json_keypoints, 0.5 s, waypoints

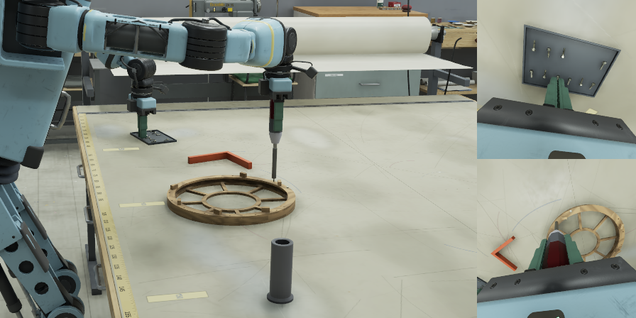R 600 -133 172, 0 0 -100, -9 -100 0, 32. L 343 437 15, 0 1 -100, 26 -97 0, 2. Base. Camera 29 -1913 620, 25 93 -28, 97 -25 2
{"right": {"points": [599.9, -132.3, 292.3, 602.4, -106.9, 172.2, 597.9, -158.4, 172.4]}, "left": {"points": [342.7, 436.6, 135.0, 345.5, 426.8, 15.0, 339.9, 447.7, 15.1]}, "base": [0.0, 0.0, 0.000]}

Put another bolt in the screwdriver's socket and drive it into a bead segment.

{"right": {"points": [599.4, -131.7, 280.5, 600.3, -122.2, 160.5, 598.6, -142.2, 160.5]}, "left": {"points": [348.6, 431.3, 164.2, 349.6, 415.4, 44.8, 345.8, 435.2, 43.8]}}
